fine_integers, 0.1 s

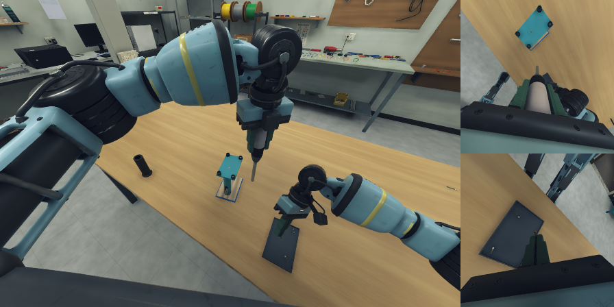R 377 -128 75, -46 33 -82, -35 79 51, 2. L 486 -31 338, 0 0 -100, 38 -92 0, 32. Base. Camera 175 9 601, 72 8 -69, 11 -99 0
37679,-12837,7493,6599,-26016,-6363,184,48640,-3062,33822,30789,6102,36,3210,0,0,0

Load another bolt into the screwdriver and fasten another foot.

38512,-11933,8434,3672,-25282,-7729,0,48445,-3232,33949,30810,5989,87,2214,-1,0,0
